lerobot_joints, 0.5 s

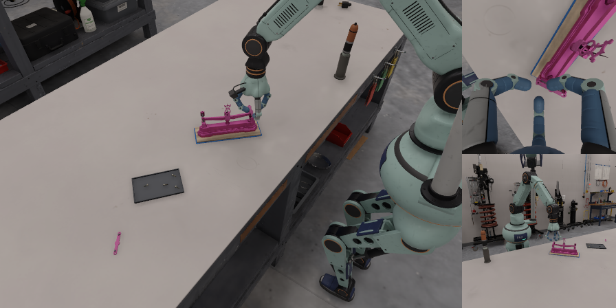R joints -17 33 100 -1 39 59, 466 155 95, -2 3 -100, 73 -68 -4, 28, tips 0 -22 133, 19 11 133, -19 11 132. Torso joints 253. Base. Camera -13 905 836, 42 -55 -73, -80 -60 -1
{"j1.pos": -16.5, "j2.pos": 32.8, "j3.pos": 99.9, "j4.pos": -0.6, "j5.pos": 38.9, "j6.pos": 59.4, "grip.pos": 20, "thumb_x.pos": 0.0, "thumb_y.pos": -22.1, "thumb_z.pos": 132.5, "index_x.pos": 19.0, "index_y.pos": 11.0, "index_z.pos": 132.7, "middle_x.pos": -19.2, "middle_y.pos": 10.9, "middle_z.pos": 132.3, "t1.pos": 253.0, "forward.pos": 0.0, "left.pos": 0.0, "turn_left.pos": 0.0}

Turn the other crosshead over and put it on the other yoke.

{"j1.pos": -13.2, "j2.pos": 29.5, "j3.pos": 99.3, "j4.pos": -3.0, "j5.pos": 42.1, "j6.pos": 57.8, "grip.pos": 24, "thumb_x.pos": 0.0, "thumb_y.pos": -24.1, "thumb_z.pos": 132.5, "index_x.pos": 21.0, "index_y.pos": 12.0, "index_z.pos": 132.7, "middle_x.pos": -21.2, "middle_y.pos": 11.9, "middle_z.pos": 132.3, "t1.pos": 253.0, "forward.pos": 0.0, "left.pos": 0.0, "turn_left.pos": 0.0}
